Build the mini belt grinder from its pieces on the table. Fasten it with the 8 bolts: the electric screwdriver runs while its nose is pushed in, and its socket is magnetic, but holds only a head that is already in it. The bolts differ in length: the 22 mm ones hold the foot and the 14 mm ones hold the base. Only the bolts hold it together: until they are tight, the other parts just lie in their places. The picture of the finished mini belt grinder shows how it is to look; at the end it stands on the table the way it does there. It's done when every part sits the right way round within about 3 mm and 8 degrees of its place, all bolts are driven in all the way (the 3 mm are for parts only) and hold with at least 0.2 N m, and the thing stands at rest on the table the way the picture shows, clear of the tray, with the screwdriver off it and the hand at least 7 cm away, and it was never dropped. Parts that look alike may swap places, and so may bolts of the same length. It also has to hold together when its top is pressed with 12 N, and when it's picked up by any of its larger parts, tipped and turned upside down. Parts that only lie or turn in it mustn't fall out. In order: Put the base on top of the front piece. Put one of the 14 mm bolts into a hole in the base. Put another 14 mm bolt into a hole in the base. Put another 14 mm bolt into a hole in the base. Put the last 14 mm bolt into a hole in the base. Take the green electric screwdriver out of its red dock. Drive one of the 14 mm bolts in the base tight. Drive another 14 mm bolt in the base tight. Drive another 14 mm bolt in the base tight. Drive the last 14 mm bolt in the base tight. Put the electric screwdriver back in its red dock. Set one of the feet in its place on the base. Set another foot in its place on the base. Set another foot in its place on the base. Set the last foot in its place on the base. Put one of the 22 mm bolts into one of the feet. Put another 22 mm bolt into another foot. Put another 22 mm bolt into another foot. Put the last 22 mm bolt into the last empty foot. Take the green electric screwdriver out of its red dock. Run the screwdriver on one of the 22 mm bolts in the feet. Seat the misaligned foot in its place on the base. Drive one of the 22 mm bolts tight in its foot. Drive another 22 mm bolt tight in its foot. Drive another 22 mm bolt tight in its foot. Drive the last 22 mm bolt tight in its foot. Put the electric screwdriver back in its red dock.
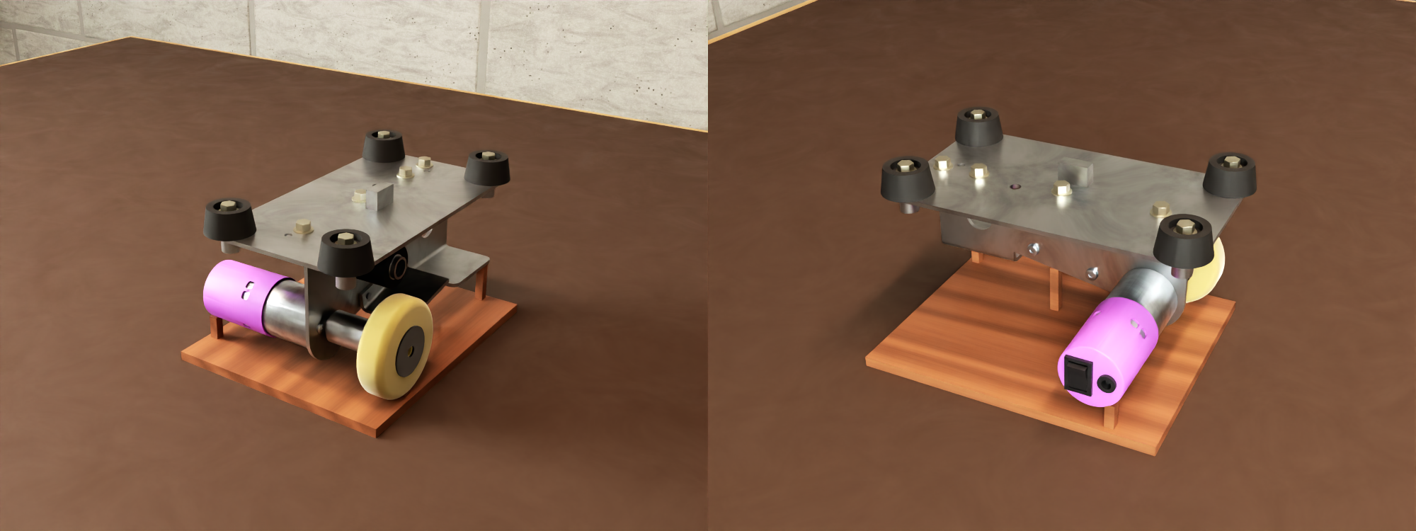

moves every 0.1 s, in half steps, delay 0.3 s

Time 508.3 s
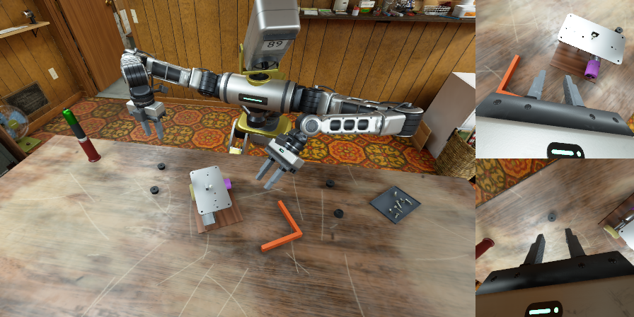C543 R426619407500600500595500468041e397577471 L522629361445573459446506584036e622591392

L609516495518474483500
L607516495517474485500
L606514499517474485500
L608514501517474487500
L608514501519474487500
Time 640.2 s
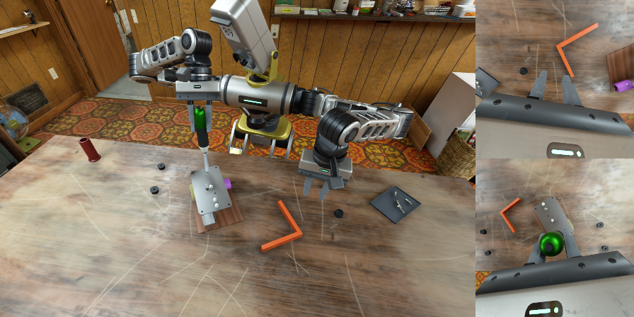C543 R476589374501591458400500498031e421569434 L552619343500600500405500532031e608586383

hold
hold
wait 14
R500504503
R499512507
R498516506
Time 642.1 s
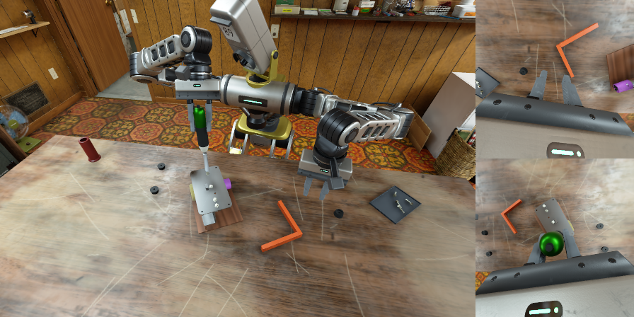C543 R476588373501591458400500498031e422569434 L552619343500600500405500532031e608586383

R499512504
R499506502
R500502500
R500504500
R502504501
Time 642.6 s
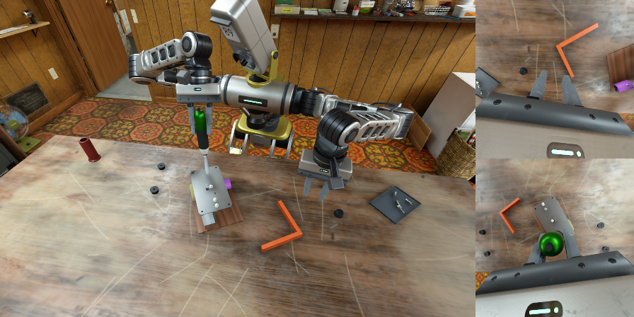C543 R476591374501591458400500498031e420570434 L552619343500600500405500532031e608586383

R500504503
R499504502
R499504502
R500506503
R500508503
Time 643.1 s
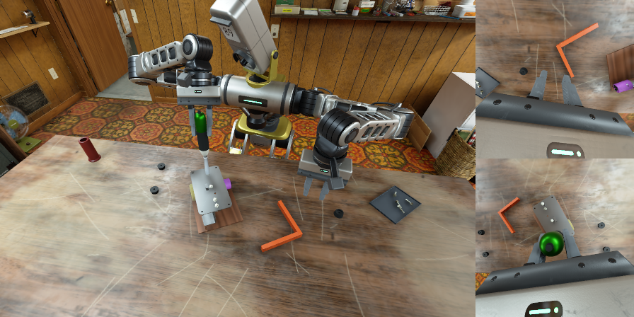C543 R476593374501590457400500498031e420571434 L552619343500600500405500532031e608586383

hold
R500508500
R500510500
R503510500
hold
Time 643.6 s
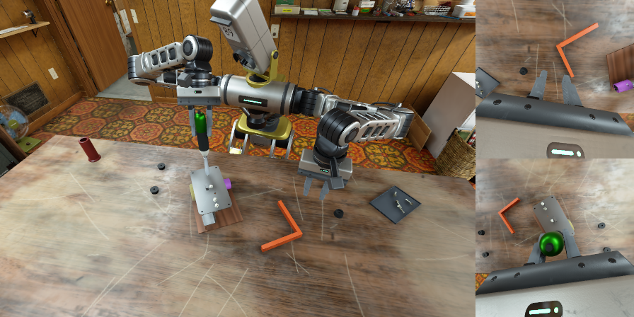C543 R476593374501590457400500498031e419571434 L552619343500600500405500532031e608586383

R503510500
hold
hold
hold
R500510500
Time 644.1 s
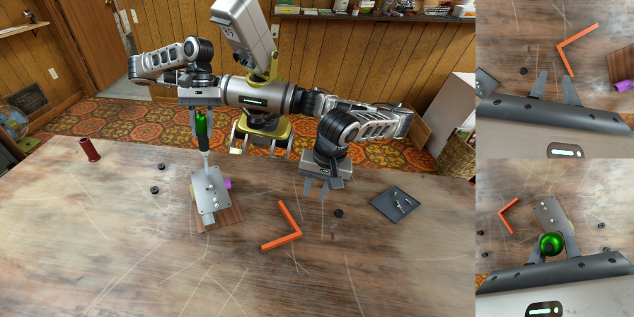C543 R476594374500590457400499498031e419571434 L552619343500600500405500532031e608586383

hold
R499508502
hold
hold
R500508500
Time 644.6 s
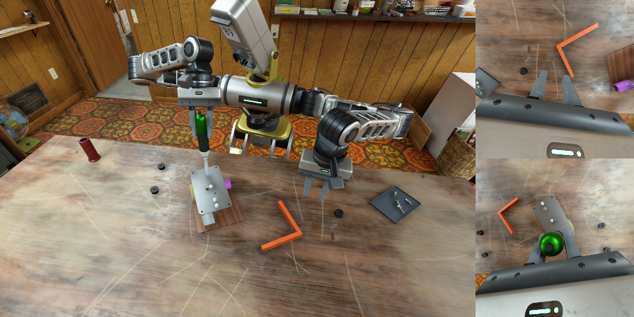C543 R476594374500590457400499498031e419571434 L552619343500600500405500532031e608586383

Re503550463
R500508500
hold
R500508500
R500510500
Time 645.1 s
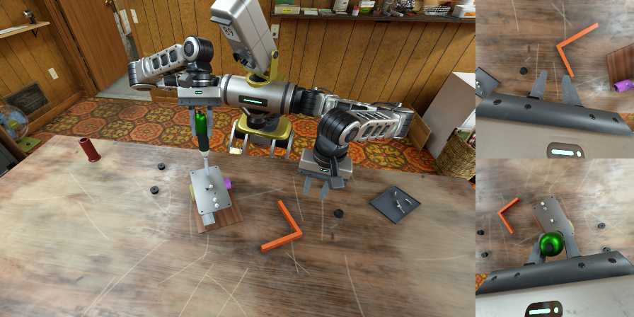C543 R476594374500590456400499498031e419575431 L552619343500600500405500532031e608586383

hold
hold
R500510500
hold
R500510500
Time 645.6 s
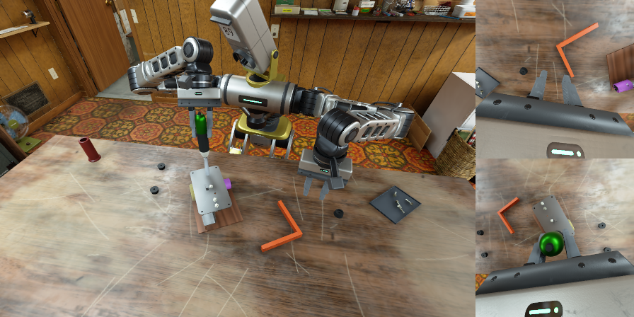C543 R476594374501590457400500498031e419577430 L552619343500600500405500532031e608586383

hold
hold
hold
hold
hold
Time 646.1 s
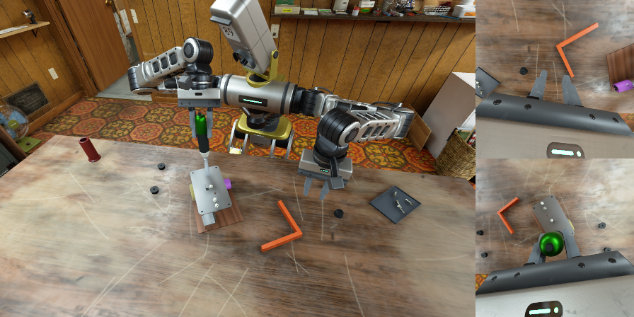C543 R476595374501590457400500498031e419578430 L552619343500600500405500532031e608586383

Re500512494
R500510500
hold
hold
R502510501
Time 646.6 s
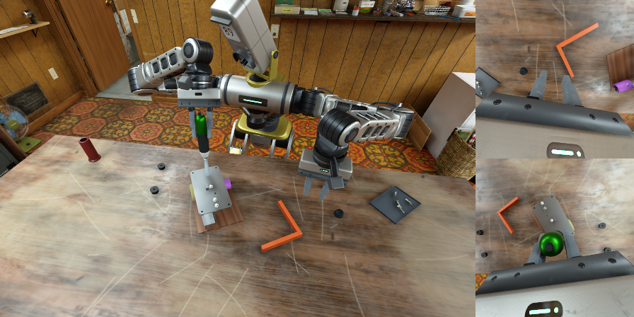C543 R476595374501590457400500497031e419578429 L552619343500600500405500532031e608586383

hold
hold
hold
R500510500
hold
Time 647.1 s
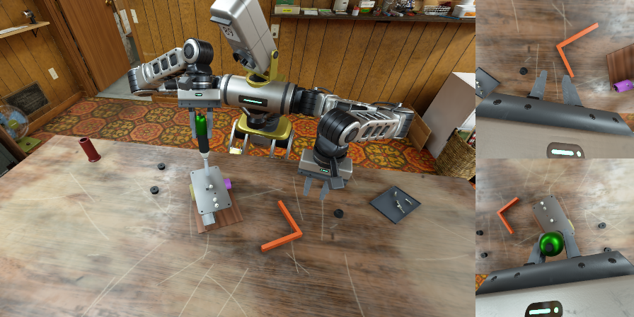C543 R476595374500590456400500498031e419579429 L552619343500600500405500532031e608586383

hold
hold
hold
hold
hold
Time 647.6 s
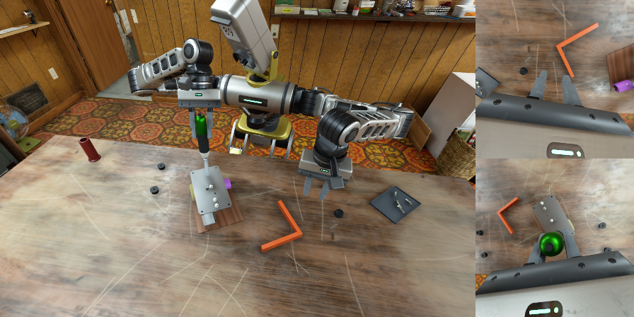C543 R476595374501590456400500498031e419579429 L552619343500600500405500532031e608586383

hold
hold
hold
hold
hold
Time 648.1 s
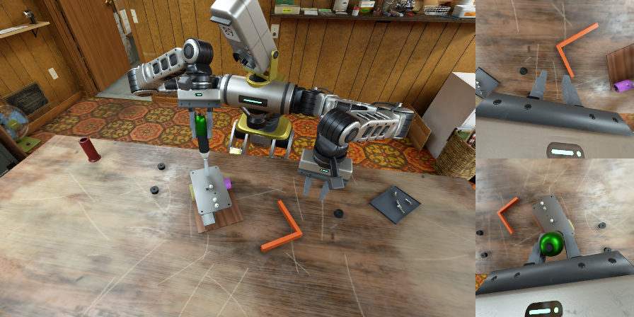C543 R476595374501590456400500498031e419579429 L552619343500600500405500532031e608586383

hold
hold
hold
R500504500
R500498500e502492504
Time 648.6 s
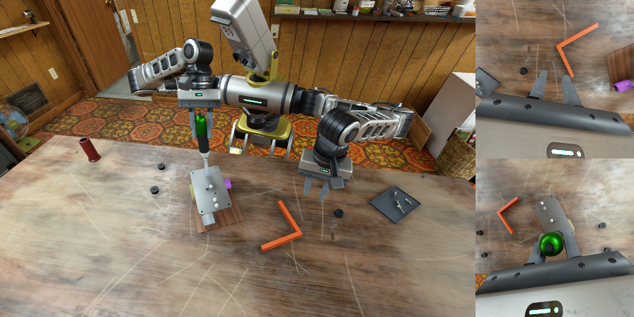C543 R476595374501590456400500498031e419579429 L552619343500600500405500532031e608586383

R502492501
R503484500e505476510
R503472500e507464514
R504464493e512462511
R511474472
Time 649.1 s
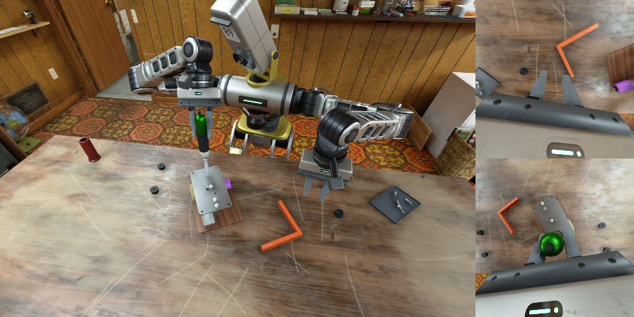C543 R476594374500590457400500498031e419578430 L552619343500600500405500532031e608587383

R517486454
R521494446
R519500448
R514502459
R507500474
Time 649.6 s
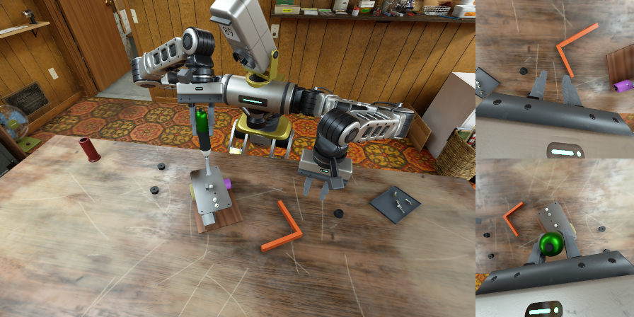C543 R478588369501591458400500498031e425571429 L552619343500600500405500532031e608586383

R502498489
hold
hold
hold
hold
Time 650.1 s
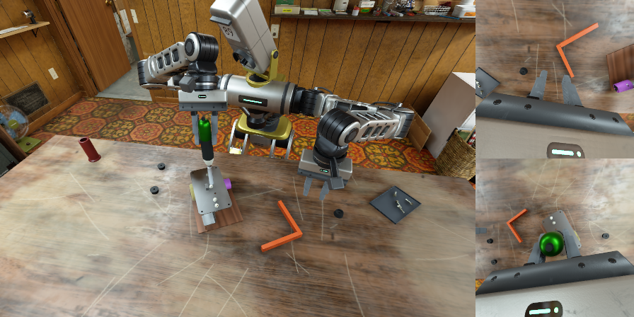C543 R481588359501591458400500498031e431571424 L552619343500600500405500532031e608586383

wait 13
R497506503
R492514506
R493514505
R499508502
R502504501
R499504502
R499504502
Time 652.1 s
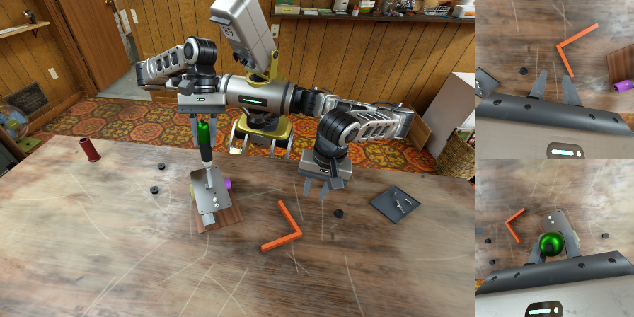C543 R480591360501591458400500498031e429572425 L552619343500600500405500532031e608586383

R499506502
R502508501
hold
R499508502
R499508502
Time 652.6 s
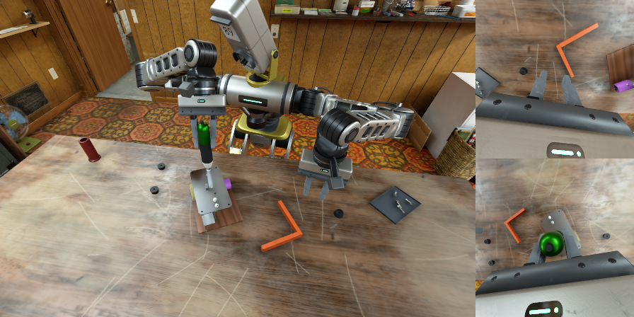C543 R480592360501590457400500498031e428573425 L552619343500600500405500532031e608586383

R500508503
R503508503
R503510503
R503510503
R505508504
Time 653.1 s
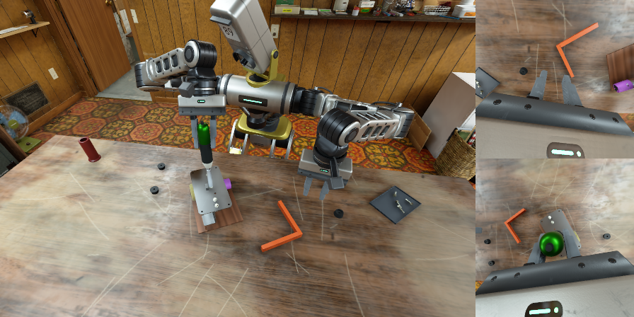C543 R480592360501590456400500498031e428573425 L552619343500600500405500532031e608586383

R506510502
R506510502
R505510504
hold
R503510503
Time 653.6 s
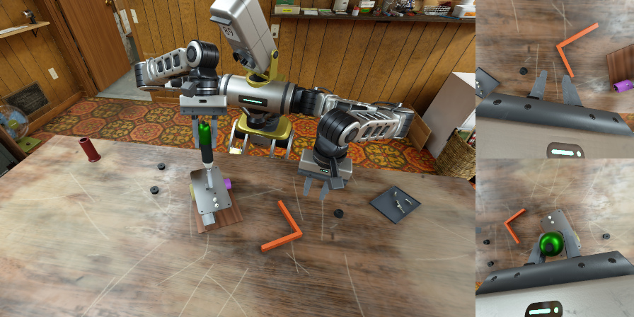C543 R480592361500590456400499498031e428573425 L552619343500600500405500532031e608586383

R502510501
R500510500
hold
hold
hold
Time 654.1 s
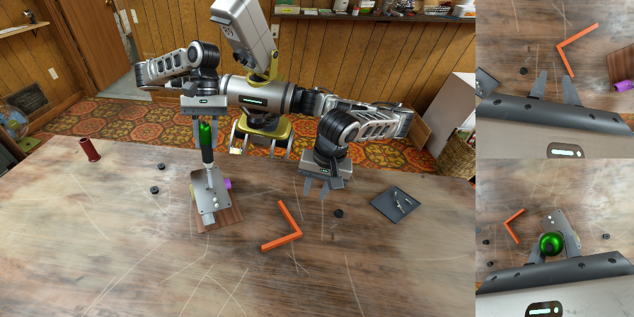C543 R480593361500590455400499498031e428573425 L552619343500600500405500532031e608586383

hold
Re501522487
hold
R502512501
hold
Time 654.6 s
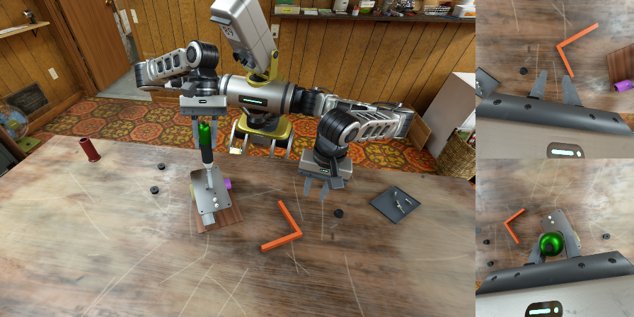C543 R480593361500590456400499498031e428573425 L552619343500600500405500532031e608586383

hold
R502512501
hold
hold
hold
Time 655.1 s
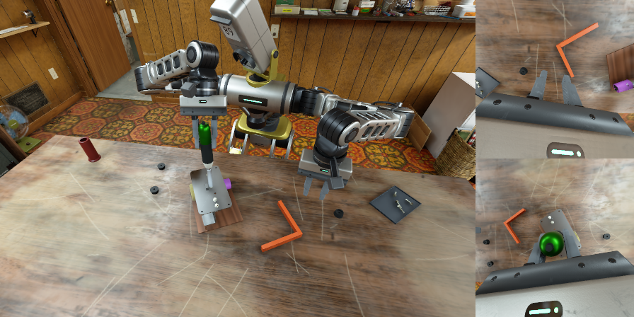C543 R480593361500590456400499498031e428575424 L552619343500600500405500532031e608586383

hold
hold
hold
hold
R502506501
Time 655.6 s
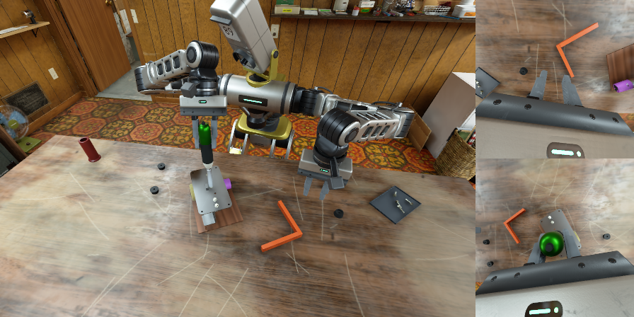C543 R480593361500590456400499498031e428575424 L552619343500600500405500532031e608586383

R502502501
R503494503
R505484504
R504480498
R502478494
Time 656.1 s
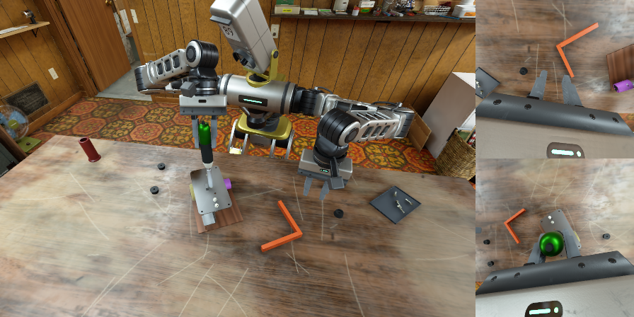C543 R480592361500590456400499498031e428575424 L552619343500600500405500532031e608586383

R502486494
R502492494
hold
hold
hold
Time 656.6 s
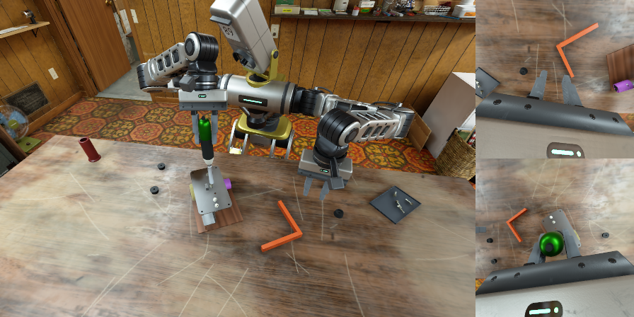C543 R481588360501591458400500498031e431573423 L552619343500600500405500532031e608586383

hold
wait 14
R496504505
R491512508
R491516508
R496512505
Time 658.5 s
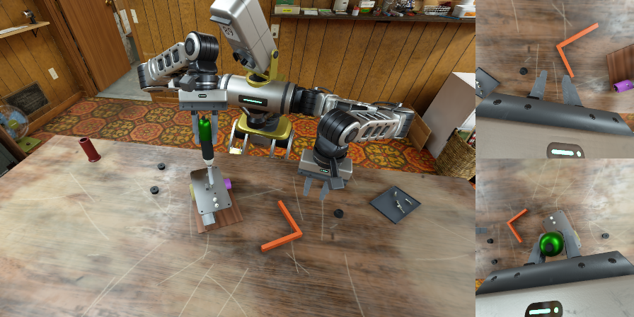C543 R481588359501591458400500498031e431572423 L552619343500600500405500532031e608586383

R500506500
R500502500
R500502500
R500504503
R499506502
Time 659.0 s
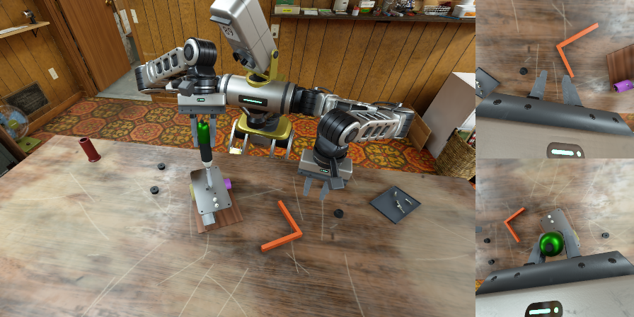C543 R480592361501591458400500498031e429574424 L552619343500600500405500532031e608586383

R500508500
R500508500
R500508500
R500510500
R501510498
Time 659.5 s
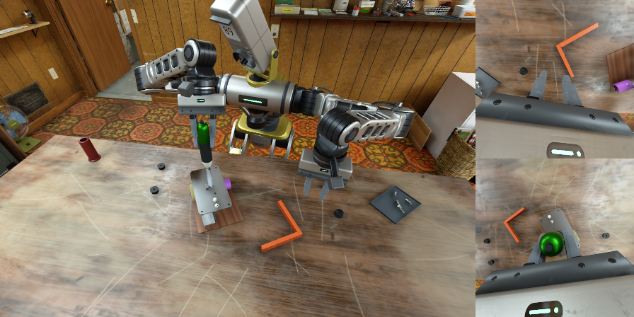C543 R479592361501590457400500498031e428575424 L552619343500600500405500532031e608586383

hold
R503508497
R503510497
R503510497
hold
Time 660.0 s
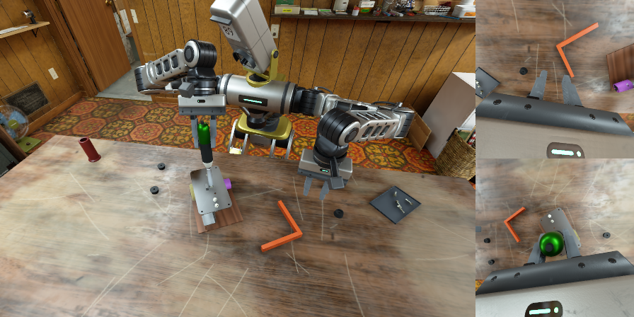C543 R480592361501591458400500498031e428575424 L552619343500600500405500532031e608586383

R500512500
hold
R502508501
R501508498
R496510499
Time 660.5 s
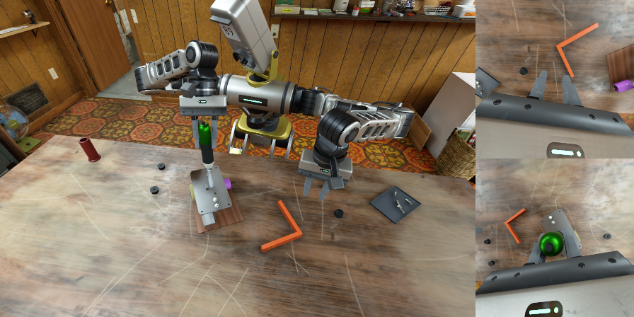C543 R480593360500590456400499498031e428575424 L552619343500600500405500532031e608586383

R494510500
hold
hold
R500510497
Re500514494
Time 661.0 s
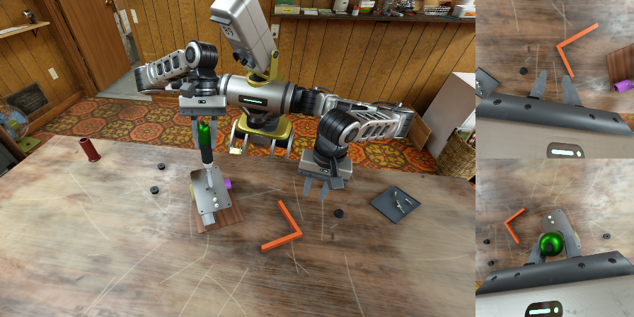C543 R480593361500590457400499498031e428575424 L552619343500600500405500532031e608586383

hold
hold
R499504502
R499500502
R499490502
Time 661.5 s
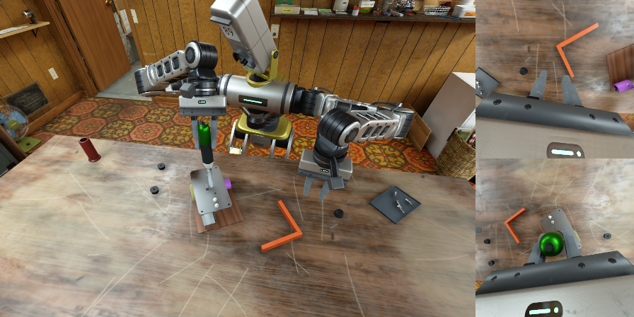C543 R480593361501590456400500498031e428577423 L552619343500600500405500532031e608586383

R500482503
R501476498
R504478495
R502488494
R501494496
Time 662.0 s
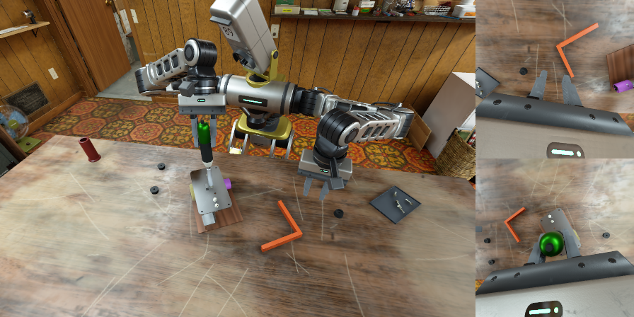C543 R480591361501591458400500498031e429575423 L552619343500600500405500532031e608586383

hold
hold
hold
hold
hold
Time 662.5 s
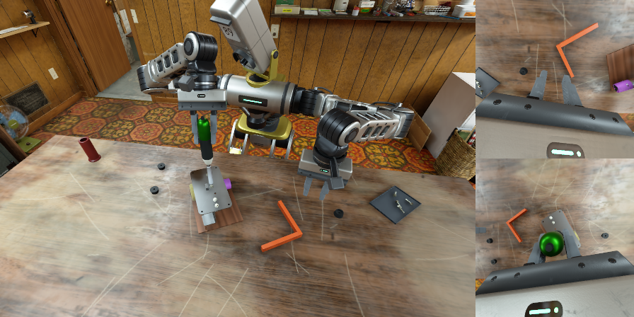C543 R480588360501591458400500498031e431574423 L552619343500600500405500532031e608586383

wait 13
R499504502
R498514506
R496520505
R497516503
R502512501
R502506501
R500506500
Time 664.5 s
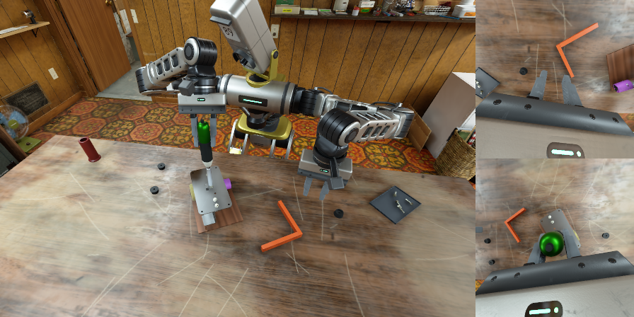C543 R480592360501591458400500498031e429575423 L552619343500600500405500532031e608586383

R500508500
R499508502
hold
hold
R500508500
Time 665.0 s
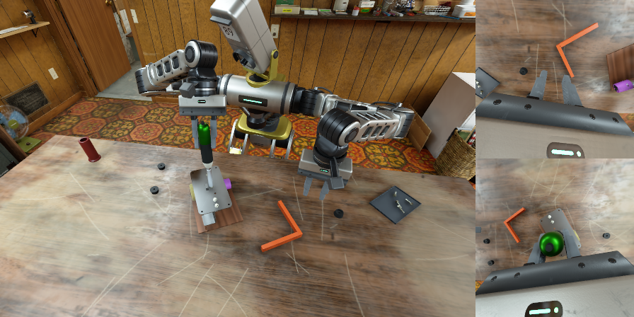C543 R480592361501590457400500498031e429576423 L552619343500600500405500532031e608586383

R500510500
hold
R500508500
R500510500
R501510498
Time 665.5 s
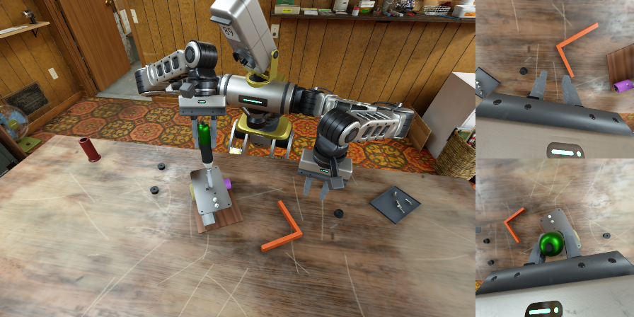C543 R480593361501590457400500498031e428576423 L552619343500600500405500532031e608586383

R501510498
R503510500
hold
hold
hold
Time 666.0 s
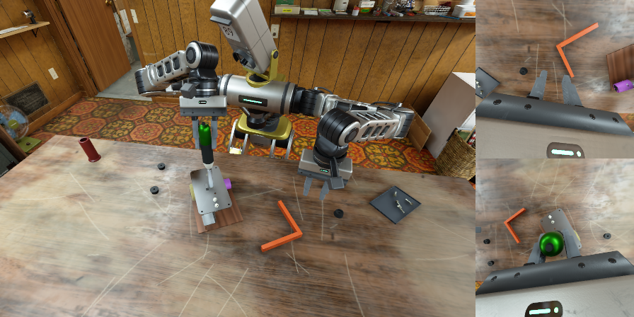C543 R480593361501590456400500498031e428576423 L552619343500600500405500532031e608586383

R500510500
R499512502
hold
R499510502
hold
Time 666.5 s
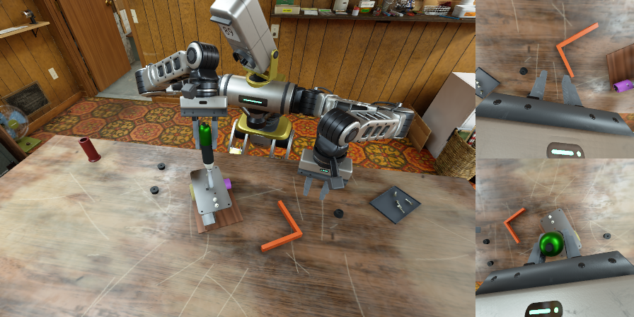C543 R481593361500590456400499498031e428576423 L552619343500600500405500532031e608586383

hold
hold
hold
R499510502
hold
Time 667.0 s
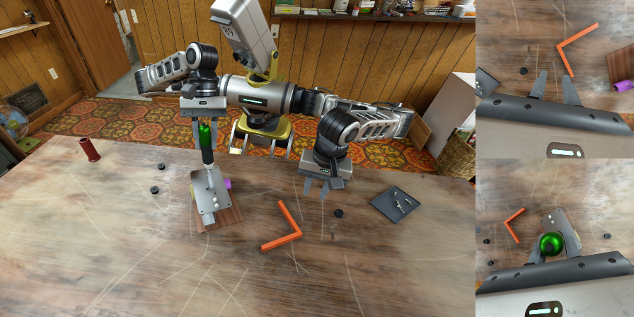C543 R480594361501590456400500498031e428577423 L552619343500600500405500532031e608586383

R499510502
R500510500
R500512500
hold
hold
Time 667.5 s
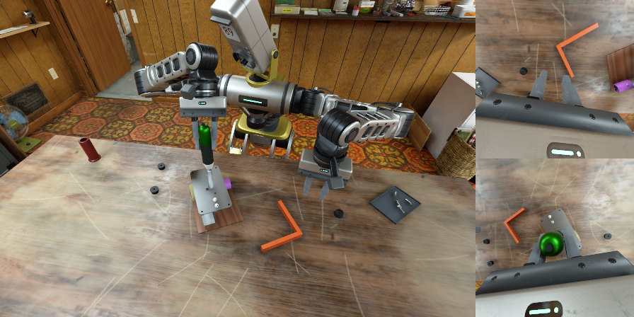C543 R480594361501590456400500498031e428577423 L552619343500600500405500532031e608586383

R499508502
R499510502
hold
hold
hold
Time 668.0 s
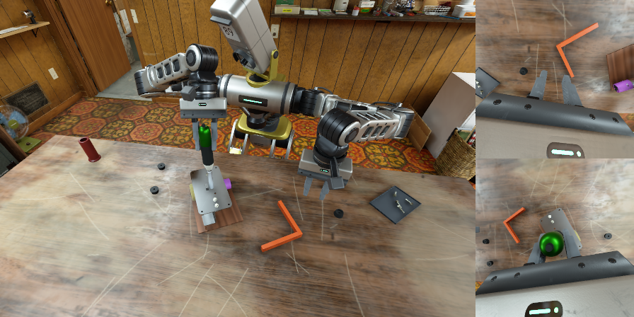C543 R480595361501590456400500498031e428577423 L552619343500600500405500532031e608586383

hold
hold
R500510500
hold
hold
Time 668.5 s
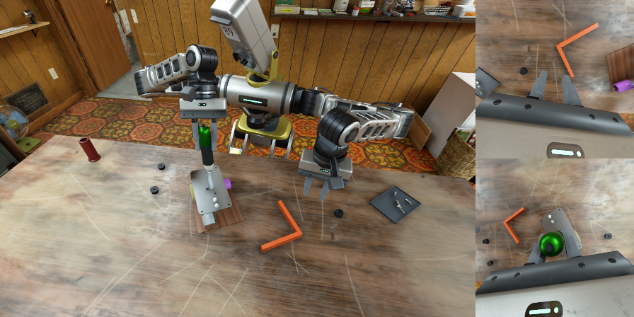C543 R480595361501590456400500498031e427577423 L552619343500600500405500532031e608586383

hold
hold
hold
hold
hold
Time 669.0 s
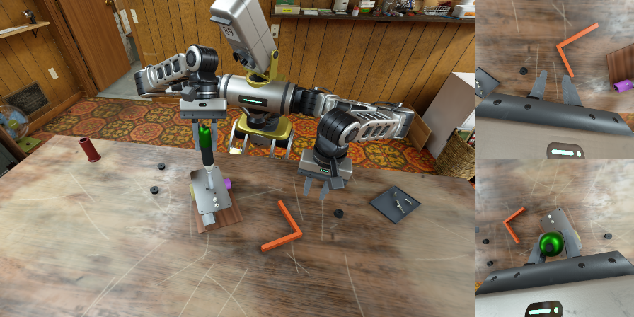C543 R480595361501590456400500498031e427577423 L552619343500600500405500532031e608586383

R499510502
hold
R499506502
R500500500
R500494500
